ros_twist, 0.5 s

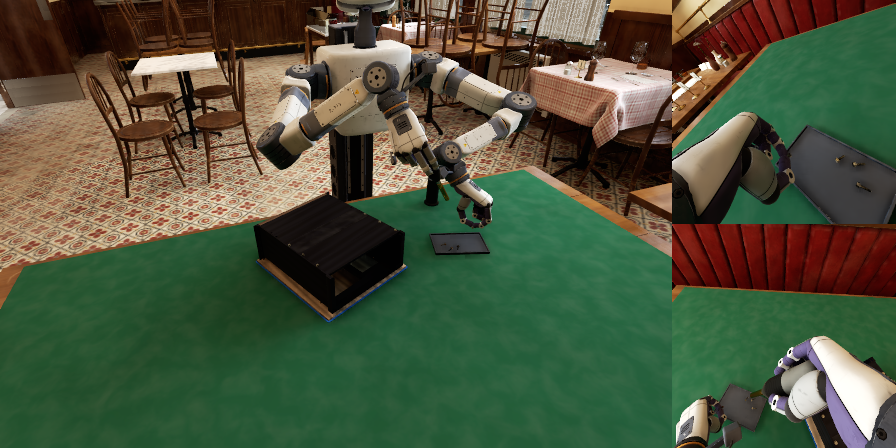R 612 -48 1044, -4 53 -85, 94 -26 -21, 26, tips 15 23 124, 24 62 125, 6 65 125, -11 43 56, -22 41 51. L 578 134 795, 20 -10 -98, -71 -70 -8, 0, tips 18 -38 106, 19 -51 107, 6 -45 64, -10 -42 58, -22 -41 52. Base. Camera 1361 -492 1441, -80 22 -55, 29 96 -4

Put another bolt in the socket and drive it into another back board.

right_twist: {linear: {x: 0.004, y: 0.091, z: -0.021}, angular: {x: 0.13, y: -0.01, z: -0.01}}
right_gripper: {position: 0.011}
right_thumb: {thumb_x: 0.000, thumb_y: 0.000, thumb_z: 0.000}
right_index: {index_x: 0.000, index_y: 0.000, index_z: 0.000}
right_middle: {middle_x: 0.000, middle_y: 0.000, middle_z: 0.000}
right_ring: {ring_x: 0.000, ring_y: 0.000, ring_z: 0.000}
right_little: {little_x: 0.000, little_y: 0.000, little_z: 0.000}
left_twist: {linear: {x: 0.005, y: -0.006, z: 0.016}, angular: {x: -0.10, y: -0.03, z: -0.30}}
left_gripper: {position: 0.000}
left_thumb: {thumb_x: 0.000, thumb_y: 0.000, thumb_z: 0.000}
left_index: {index_x: 0.000, index_y: 0.000, index_z: 0.000}
left_middle: {middle_x: 0.000, middle_y: 0.000, middle_z: 0.000}
left_ring: {ring_x: 0.000, ring_y: 0.000, ring_z: 0.000}
left_little: {little_x: 0.000, little_y: 0.000, little_z: 0.000}
cmd_vel: {linear: {x: 0.000, y: 0.000}, angular: {z: 0.000}}
